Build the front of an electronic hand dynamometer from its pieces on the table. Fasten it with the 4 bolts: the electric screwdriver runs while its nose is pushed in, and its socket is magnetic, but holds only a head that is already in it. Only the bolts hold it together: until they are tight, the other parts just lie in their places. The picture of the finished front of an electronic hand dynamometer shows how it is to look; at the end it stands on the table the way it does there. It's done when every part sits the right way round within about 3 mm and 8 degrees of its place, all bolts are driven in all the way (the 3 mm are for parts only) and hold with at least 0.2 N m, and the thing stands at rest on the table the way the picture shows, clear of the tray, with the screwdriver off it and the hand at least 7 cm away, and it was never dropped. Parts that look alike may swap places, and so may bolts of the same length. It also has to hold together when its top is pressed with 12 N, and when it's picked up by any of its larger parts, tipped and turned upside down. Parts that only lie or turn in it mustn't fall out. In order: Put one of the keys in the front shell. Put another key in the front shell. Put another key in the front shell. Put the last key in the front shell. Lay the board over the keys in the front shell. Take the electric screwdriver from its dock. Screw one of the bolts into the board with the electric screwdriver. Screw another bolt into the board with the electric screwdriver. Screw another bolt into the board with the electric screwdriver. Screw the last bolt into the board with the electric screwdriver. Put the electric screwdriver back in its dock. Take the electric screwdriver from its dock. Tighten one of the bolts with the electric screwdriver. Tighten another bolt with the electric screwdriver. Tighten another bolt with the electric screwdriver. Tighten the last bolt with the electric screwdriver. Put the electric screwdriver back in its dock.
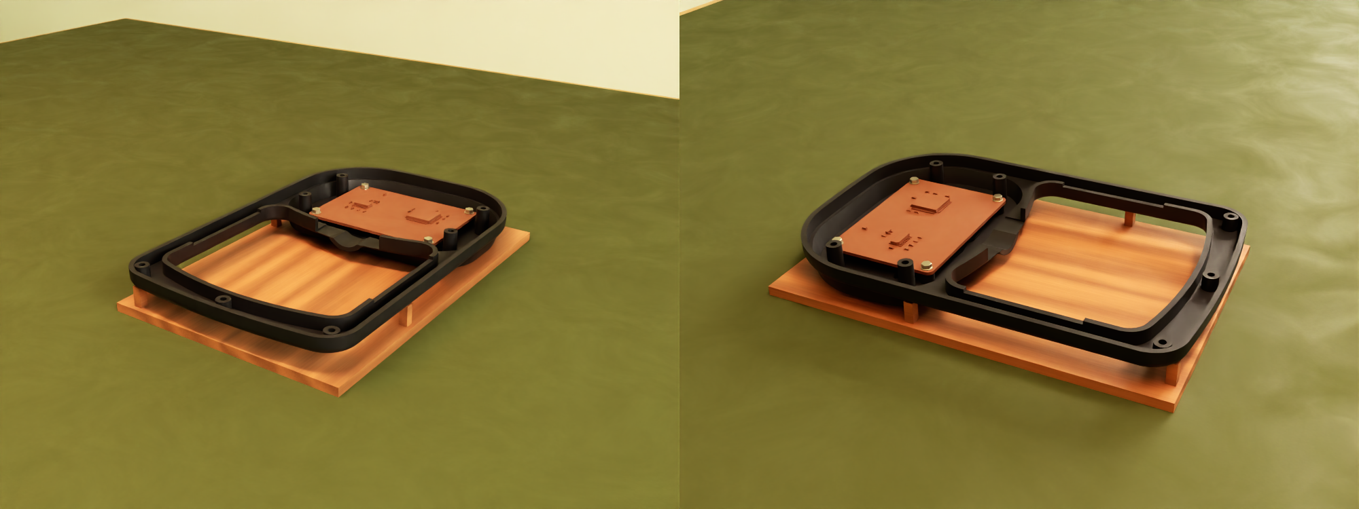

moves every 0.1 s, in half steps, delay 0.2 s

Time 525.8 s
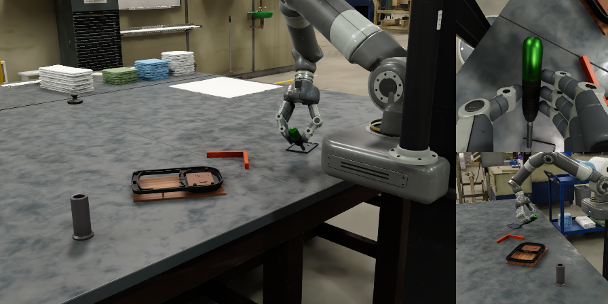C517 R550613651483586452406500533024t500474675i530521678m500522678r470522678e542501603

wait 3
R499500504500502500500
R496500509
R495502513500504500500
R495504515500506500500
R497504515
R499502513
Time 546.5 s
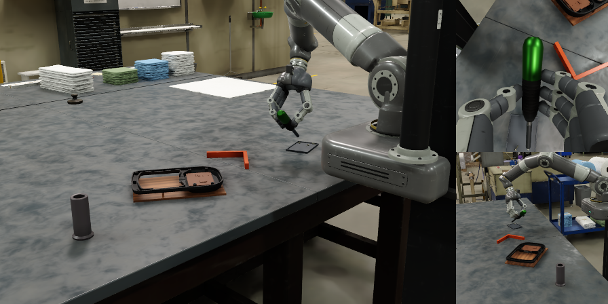C517 R543603667476582449410500543024t500474676i530521678m500521678r470521678e549508613

R430458462480520512500
R428468460479520515500t500523491e491492488
R428476462479520515500
R430482462479520515500r500488496
R438484460481520514500
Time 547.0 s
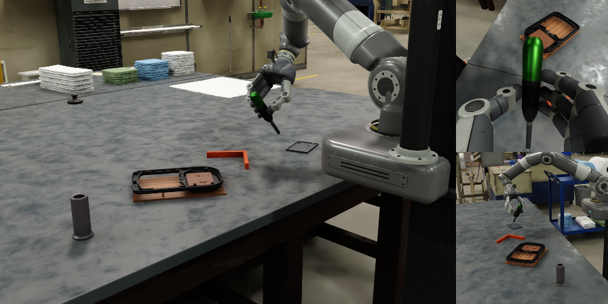C517 R523591657457569441419499558024t500474676i530521678m500521678r470521678e547503609

R440484460481518516500
R440484460481518518500e484494483
R442486459481518518500
R446488457483518518500
R447488456483518518500
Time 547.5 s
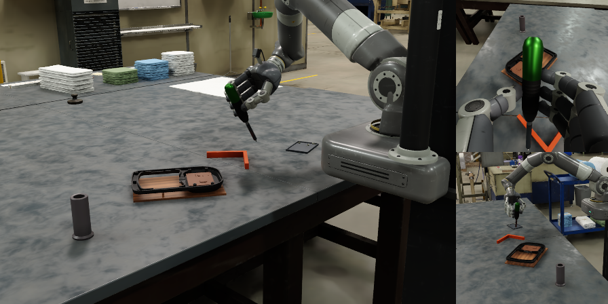C517 R504587646437550440431500572024t500474676i530521678m500521678r470521678e543501604

R450492458486518519500e481496480
R451494455486516519500
R453492451486516519500
R454492451486518521500
R456496450488518521500e481498480
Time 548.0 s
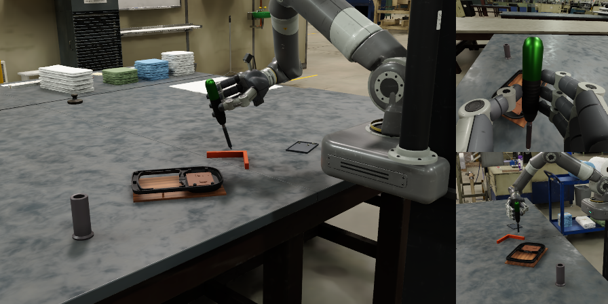C517 R489584634421528446444500583024t500474676i530521678m500521678r470521678e539499598

R458504450488516519500
R460510449490514519500
R467514454492514518500
R475516460493512514500
R481520471494508510500
